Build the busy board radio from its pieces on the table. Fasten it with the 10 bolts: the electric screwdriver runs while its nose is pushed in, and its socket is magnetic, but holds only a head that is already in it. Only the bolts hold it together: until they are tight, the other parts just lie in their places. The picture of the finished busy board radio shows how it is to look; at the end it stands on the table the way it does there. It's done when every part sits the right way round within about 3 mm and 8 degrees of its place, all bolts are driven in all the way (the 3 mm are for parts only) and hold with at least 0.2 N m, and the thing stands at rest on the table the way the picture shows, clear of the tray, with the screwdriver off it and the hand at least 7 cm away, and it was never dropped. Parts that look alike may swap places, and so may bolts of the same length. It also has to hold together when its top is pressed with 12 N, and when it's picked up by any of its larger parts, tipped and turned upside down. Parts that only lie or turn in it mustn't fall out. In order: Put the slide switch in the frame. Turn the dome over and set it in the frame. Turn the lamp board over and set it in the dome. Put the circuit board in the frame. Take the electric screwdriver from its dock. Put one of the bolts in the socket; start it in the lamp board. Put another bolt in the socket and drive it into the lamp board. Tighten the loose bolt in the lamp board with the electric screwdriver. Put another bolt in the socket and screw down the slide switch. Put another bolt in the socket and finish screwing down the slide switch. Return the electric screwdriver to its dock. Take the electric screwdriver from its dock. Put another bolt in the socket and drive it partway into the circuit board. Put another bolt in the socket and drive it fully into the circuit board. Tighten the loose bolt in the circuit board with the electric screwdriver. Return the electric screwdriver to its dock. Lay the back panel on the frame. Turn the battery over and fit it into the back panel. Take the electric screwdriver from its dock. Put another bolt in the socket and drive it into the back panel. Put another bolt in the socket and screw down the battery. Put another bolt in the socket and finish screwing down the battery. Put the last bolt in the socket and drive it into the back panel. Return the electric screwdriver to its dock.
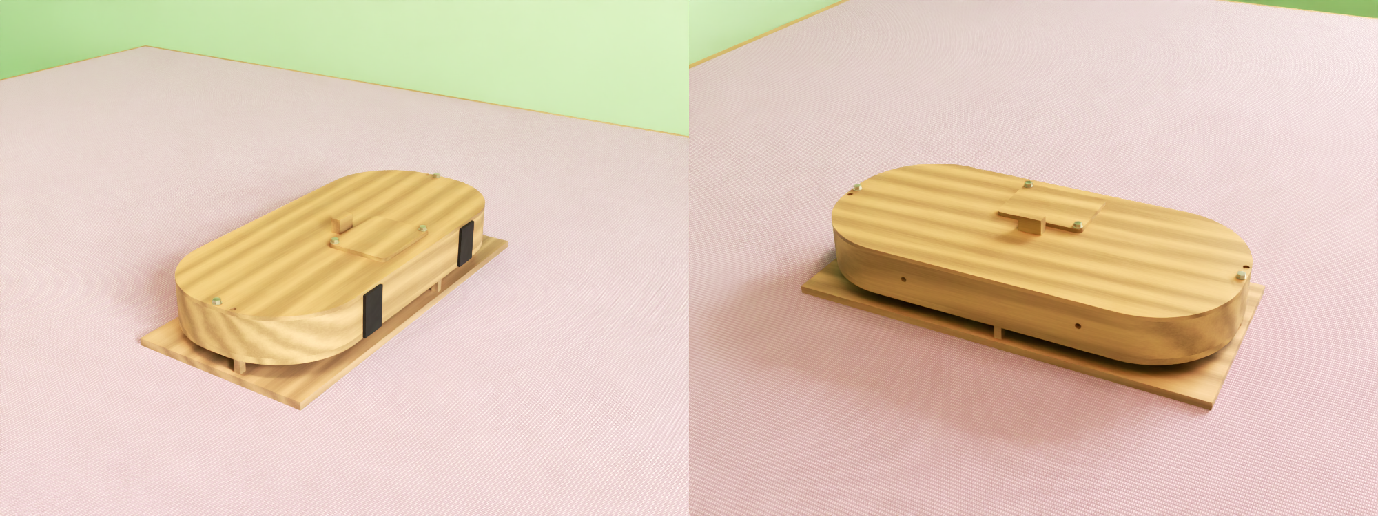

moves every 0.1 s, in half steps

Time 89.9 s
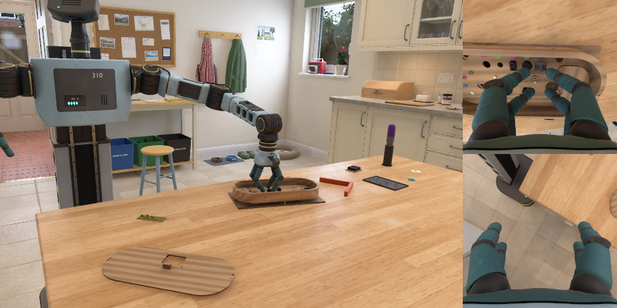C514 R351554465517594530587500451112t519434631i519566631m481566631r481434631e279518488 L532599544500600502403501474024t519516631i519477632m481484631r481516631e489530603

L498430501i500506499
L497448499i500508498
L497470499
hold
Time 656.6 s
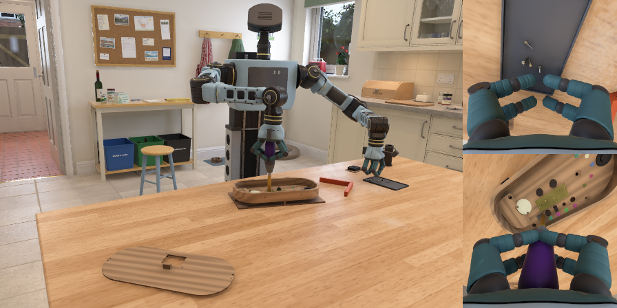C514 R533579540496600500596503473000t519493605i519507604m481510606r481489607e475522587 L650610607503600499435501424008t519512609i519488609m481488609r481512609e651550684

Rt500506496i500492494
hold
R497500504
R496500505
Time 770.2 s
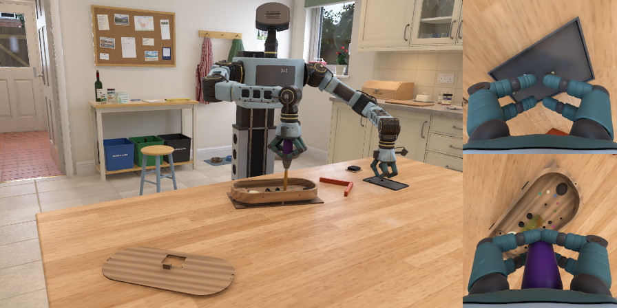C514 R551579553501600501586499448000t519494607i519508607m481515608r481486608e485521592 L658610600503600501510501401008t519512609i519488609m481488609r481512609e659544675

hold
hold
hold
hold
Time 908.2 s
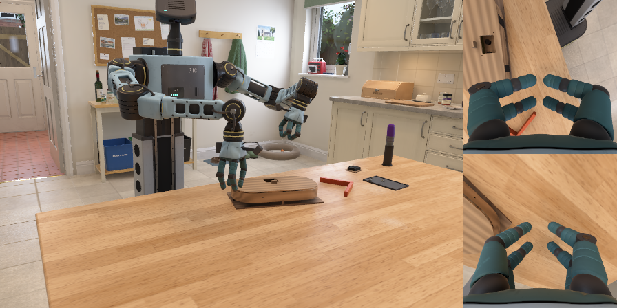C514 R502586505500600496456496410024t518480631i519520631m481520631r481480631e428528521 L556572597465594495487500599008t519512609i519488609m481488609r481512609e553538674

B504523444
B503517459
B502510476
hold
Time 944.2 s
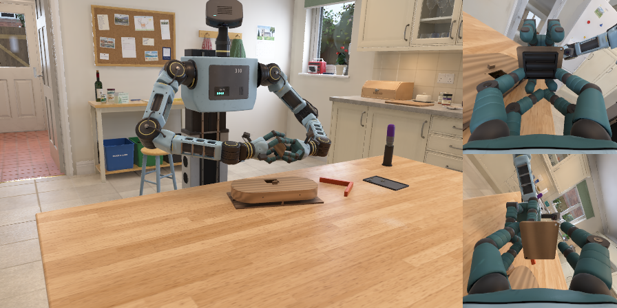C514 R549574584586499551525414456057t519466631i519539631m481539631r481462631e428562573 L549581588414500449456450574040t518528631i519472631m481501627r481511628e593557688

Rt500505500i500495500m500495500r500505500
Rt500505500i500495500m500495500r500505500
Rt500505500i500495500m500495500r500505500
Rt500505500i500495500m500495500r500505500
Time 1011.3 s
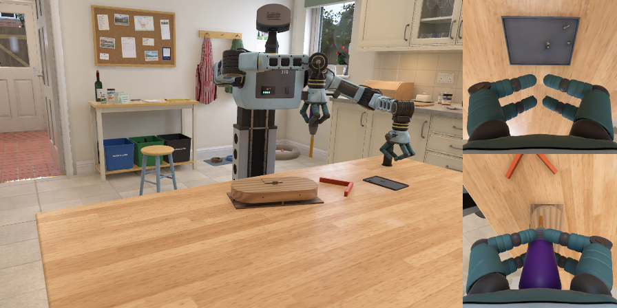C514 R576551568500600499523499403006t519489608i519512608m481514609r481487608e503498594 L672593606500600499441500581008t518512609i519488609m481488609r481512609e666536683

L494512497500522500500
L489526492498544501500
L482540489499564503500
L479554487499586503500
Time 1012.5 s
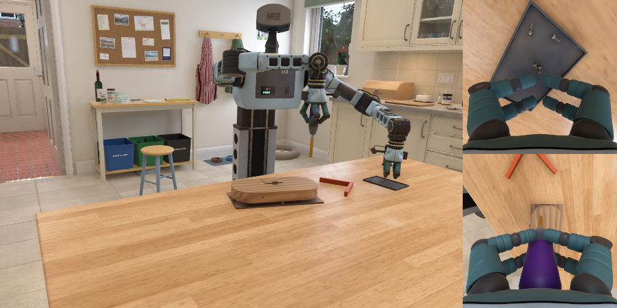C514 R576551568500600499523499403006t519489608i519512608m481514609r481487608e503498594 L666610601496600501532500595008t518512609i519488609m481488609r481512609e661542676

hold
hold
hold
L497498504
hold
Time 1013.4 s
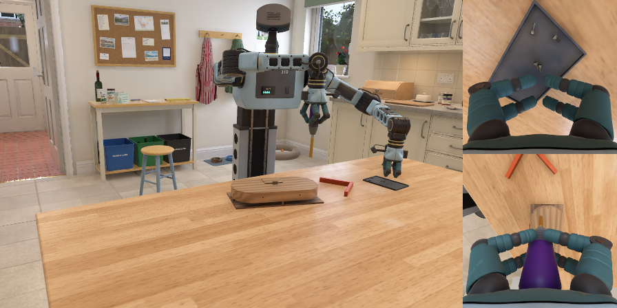C514 R576551568500600499523499403006t519489608i519512608m481514609r481487608e503498594 L667609601497600500526500597008t518512609i519488609m481488609r481512609e662541676

L511460515501440497500
L515448519501416497500
L516438521501402497500
L519438521501404497500
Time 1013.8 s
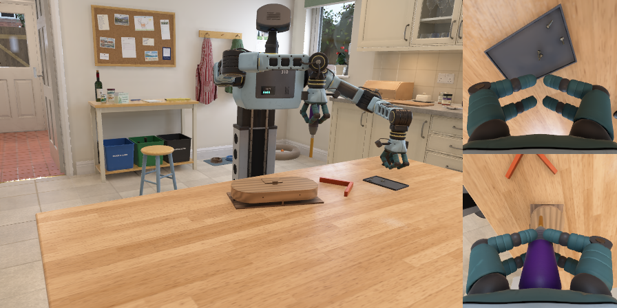C514 R576551568500600499523499403006t519489608i519512608m481514609r481487608e503498594 L669600604498600499477500597008t518512609i519488609m481488609r481512609e664539680

L515444519501414497500
L512458514501436497500
L508472509500456500500
L505484504500476500500
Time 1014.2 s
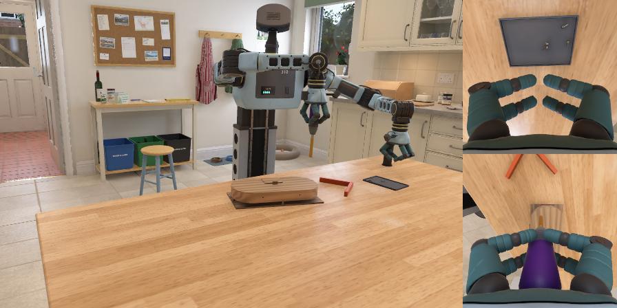C514 R576551568500600499523499403006t519489608i519512608m481514609r481487608e503498594 L672593606500600499443501582008t518512609i519488609m481488609r481512609e666537683

hold
hold
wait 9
L497498502
L492506502500496500500
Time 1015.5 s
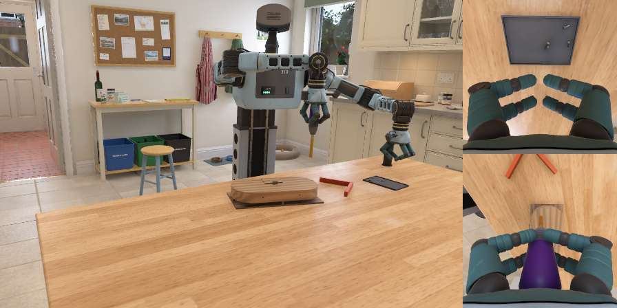C514 R576551568500600499523499403006t519489608i519512608m481514609r481487608e503498594 L672593606500600499441500581008t518512609i519488609m481488609r481512609e666537683

L486518503500490500500
L475536500498478501500
L465552499498468501500e492518498
L459564500497462502500
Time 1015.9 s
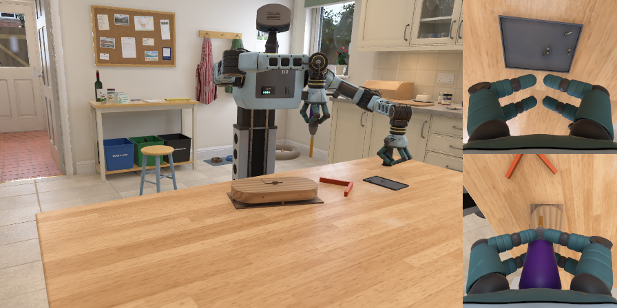C514 R576551568500600499523499403006t519489608i519512608m481514609r481487608e503498594 L669599606499600499433500574008t518512609i519488609m481488609r481512609e665539683

L461566504497462502500
L466554505497468502500
L475538505498478501500
L484518504
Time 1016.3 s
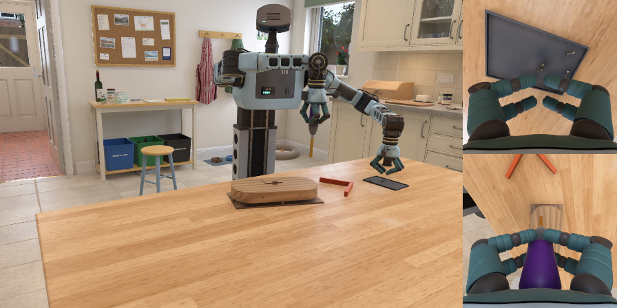C514 R576551568500600499523499403006t519489608i519512608m481514609r481487608e503498594 L663609607499600498420500560008t518512609i519488609m481488609r481512609e663542684

L492506502
L497500502500498500500
hold
hold
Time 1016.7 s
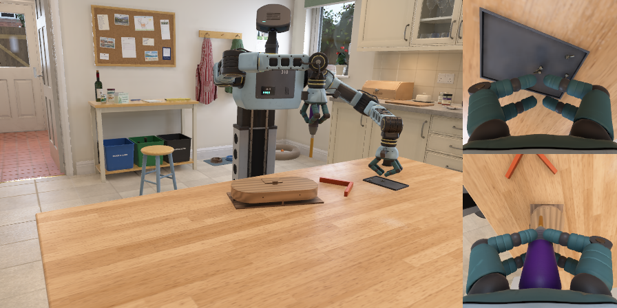C514 R576551568500600499523499403006t519489608i519512608m481514609r481487608e503498594 L662610607499600498418500558008t518512609i519488609m481488609r481512609e663543683

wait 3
L498504501
L498510501499502498500
L499520503499504498500
L500526504500506500500
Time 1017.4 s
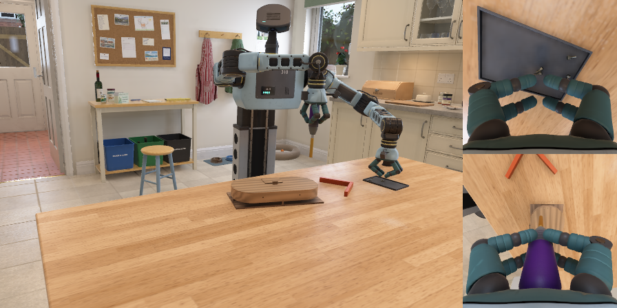C514 R576551568500600499523499403006t519489608i519512608m481514609r481487608e503498594 L663612607499600497419501559008t518512609i519488609m481488609r481512609e663543683

L498530505
L497526504
L497520502
L497518504
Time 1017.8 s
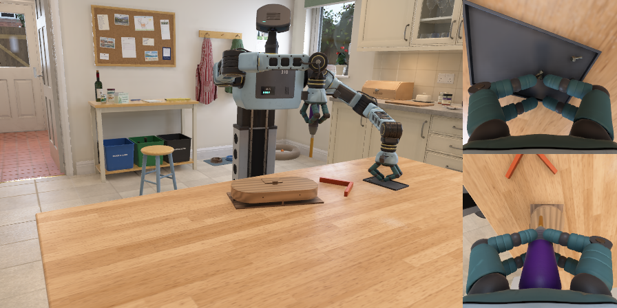C514 R576551568500600499523499403006t519489608i519512608m481514609r481487608e503498594 L663615607499600497420501560007t518512609i519488608m481490606r481512609e662545683

Lm500498503
Lt500495500i500503502m500501504r500495500
Li500503502
Lt500497500m500501504
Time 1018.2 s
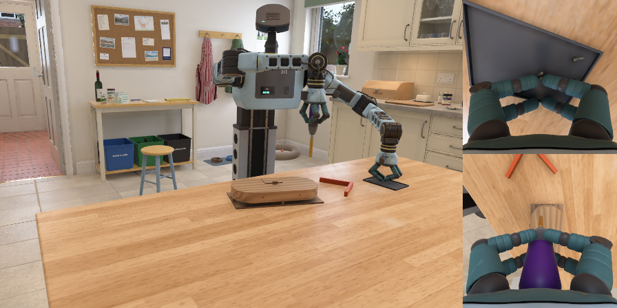C514 R575551568500600499523499403006t519490608i519512608m481514609r481487608e503499594 L663616607499600497420501560002t518509609i519492606m481492605r481509609e662545683

L497514504500500500500t500502500i500502503m500501504r500496501
Li500502503m500501504r500496500
L497510504m500501504
L497508504i500501503m500501504
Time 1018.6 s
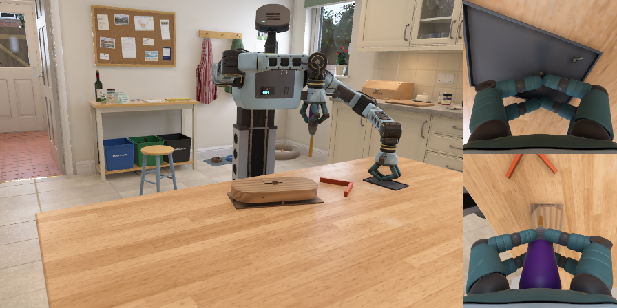C514 R575551568501600499523499403006t519490608i519512608m481514609r481487608e503499594 L663616607499600497420501560000t518511609i519496606m481494605r481506609e662545683

L497506504i500497503m500501504
L497504504m500502504r500498500
Lt500498499i500500502m500499502r500497498
L497502504t500497498i500502500m500501501r500495497
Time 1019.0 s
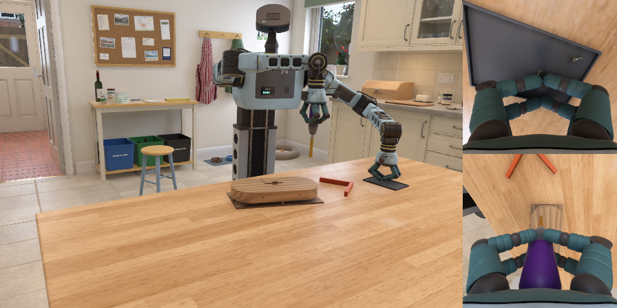C514 R575551568500600499523499403006t519490608i519512608m481514609r481487608e503499594 L663615607499600498420501560000t518511609i519495607m481495606r481506610e662545683

Li500503499m500501500r500495496
L497500504i500502500
L499498503
L498498501
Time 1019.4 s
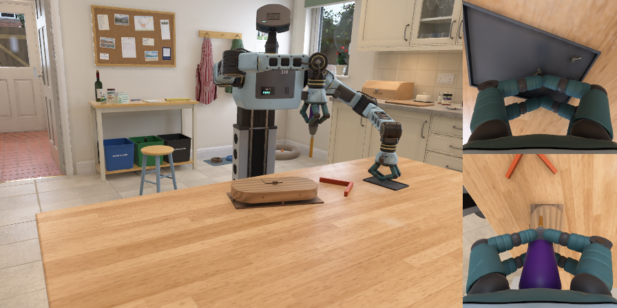C514 R576551568500600499523499403006t519490608i519512608m481514609r481487608e503498594 L663615607499600497420501560000t518509608i519497606m481494606r481506609e662545683

L498496501t500499500
L498492501
L498488501r500495497
L499482503t500499499i500502499m500503499
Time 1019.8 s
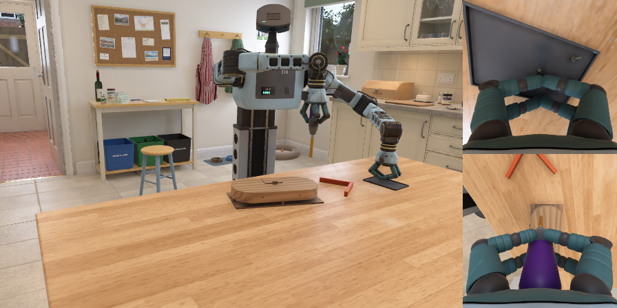C514 R576551568500600499523499403006t519490608i519512608m481514609r481487608e503498594 L663615607499600497420501560000t518509608i519497607m481494607r481506609e662545683

L497478502t500498499r500494496
L497498502i500503499m500504499r500493495
Lt500497499i500503499m500505498
Li500504498r500492494
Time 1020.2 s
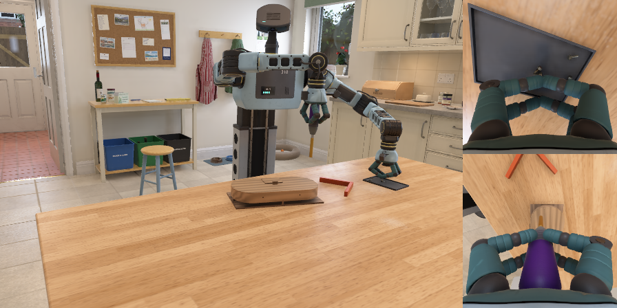C514 R576551568500600499523499403006t519490608i519512608m481514609r481487608e503498594 L663613607499600497420501560000t518508607i519498606m481494607r481505610e662544683

L498500501t500497498i500504497m500506496r500491493
Lt500496498i500505497m500507496
Lt500496497i500505496r500490492
L499494503t500496497i500506496m500508495
L499482503t500495497i500506495m500509495r500489491
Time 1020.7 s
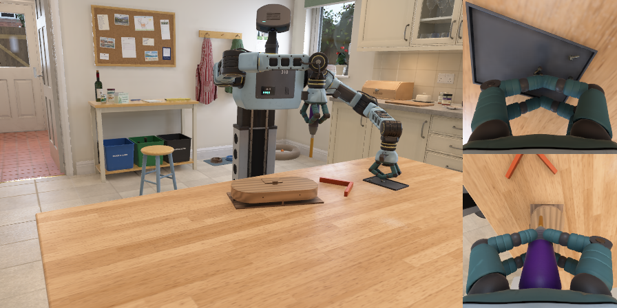C514 R576551568500600499523499403006t519490608i519512608m481514609r481487608e503498594 L663614607499600497420501560000t518507607i519499607m481495607r481505610e662544683

L500468504i500507495
L499470503t500495496i500507494m500509494r500488490
Lt500494496i500508494m500510493r500487489
Li500508493r500487488
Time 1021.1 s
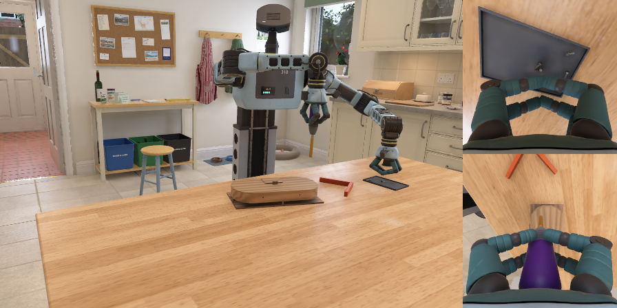C514 R576551568500600499523499403006t519490608i519512608m481514609r481487608e503498594 L663610607499600497420501560000t518506607i519499607m481495607r481505610e663543684

Li500509493m500511492r500486488
Lt500493495i500509492r500486487
Li500510492m500512491
Li500510491r500485486
Lt500493494i500511490m500513490r500485485
L499494503500502500500t500494495i500509492m500511491r500486487
L503486501500508500500t500498498i500501497m500504497r500494493
L512470500499516498500t500504501i500492501m500496501r500504498
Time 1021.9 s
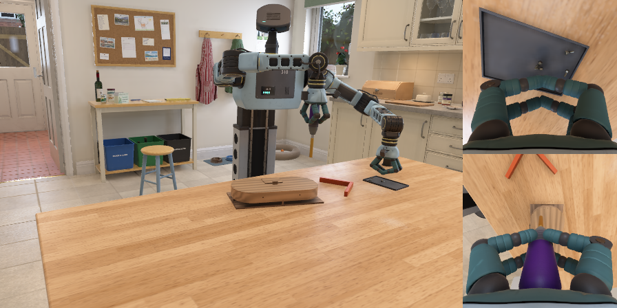C514 R576551568500600499523499403006t519490608i519512608m481514609r481487608e503498594 L663609607499600497422500562000t519506607i519498606m481495607r481505610e663543684

L522452499501524497500t500506502i500489502m500493502r500507499
L532436500501530497500i500491503m500493502
L537426500503534498500i500494502
L532434500503532498500
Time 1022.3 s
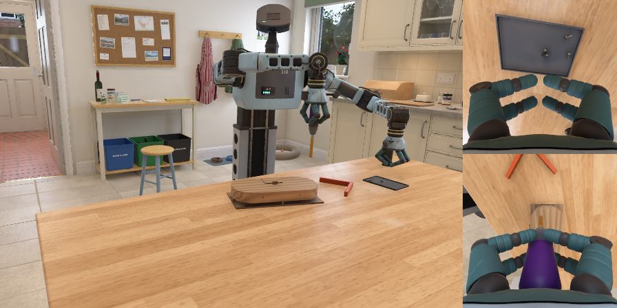C514 R576551568500600499523499403006t519490608i519512608m481514609r481487608e503498594 L669598607500600498434501575007t519512609i519489609m481489609r481511609e665539684

L522448499502526499500
L513468499502516499500
hold
hold
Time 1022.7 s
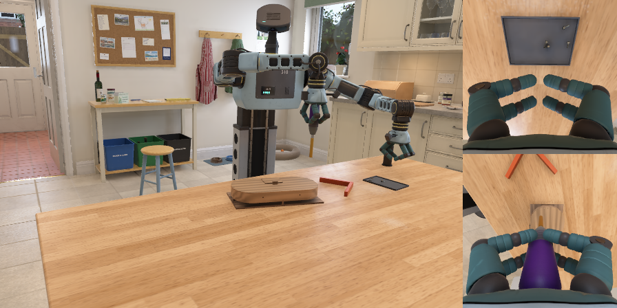C514 R576551568500600499523499403006t519490608i519512608m481514609r481487608e503498594 L672593606500600499441500581008t519512609i519488609m481488609r481512609e666536683

hold
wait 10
L495500503500502500500t500495500i500505500m500505500r500495500
L489506504499508498500
L477520508499518498500t500495500i500505500r500495500
